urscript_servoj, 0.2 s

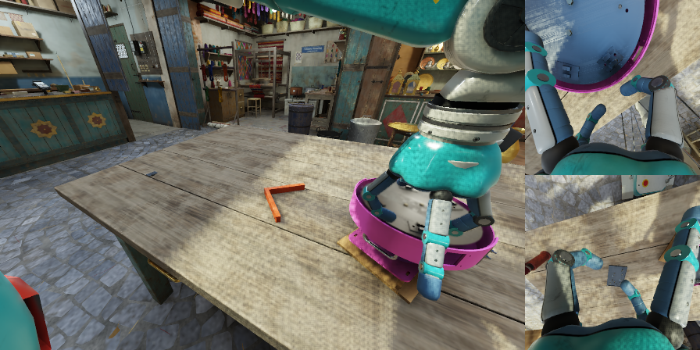R joints 62 80 -46 125 98 -97 22, 366 -323 278, 1 -1 -100, 79 61 0, 38, tips 0 -26 111, 97 0 108, 0 26 112, -96 0 108. L joints 93 22 -91 93 -91 69 7, 406 -13 148, 6 -4 -100, 11 -99 5, 31, tips 0 23 111, 96 0 108, 0 -22 111, -96 0 108. Torso joints 467. Base. Head 35 30. Camera 151 51 325, 71 49 -50, 57 -82 0
servoj([1.0763, 1.3930, -0.8076, 2.1773, 1.7030, -1.6934, 0.3826]) # right
rq_move(179) # right
set_thumb([0.000, -0.026, 0.111]) # right
set_index([0.097, 0.000, 0.108]) # right
set_middle([0.000, 0.026, 0.112]) # right
set_ring([-0.096, 0.000, 0.108]) # right
servoj([1.6205, 0.3827, -1.5953, 1.6281, -1.5935, 1.2022, 0.1150]) # left
rq_move(191) # left
set_thumb([0.000, 0.023, 0.111]) # left
set_index([0.096, 0.000, 0.108]) # left
set_middle([0.000, -0.022, 0.111]) # left
set_ring([-0.096, 0.000, 0.108]) # left
set_torso([0.467])
set_base([0.000, 0.000, 0.0000])
set_head([0.6050, 0.5188])

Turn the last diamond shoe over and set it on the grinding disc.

set_thumb([0.000, -0.026, 0.112]) # right
set_index([0.096, 0.000, 0.109]) # right
set_middle([0.000, 0.025, 0.111]) # right
set_ring([-0.096, 0.000, 0.109]) # right
servoj([1.6335, 0.3966, -1.5844, 1.6428, -1.5803, 1.2135, 0.1155]) # left
set_thumb([0.000, 0.022, 0.111]) # left
set_head([0.6032, 0.5189])
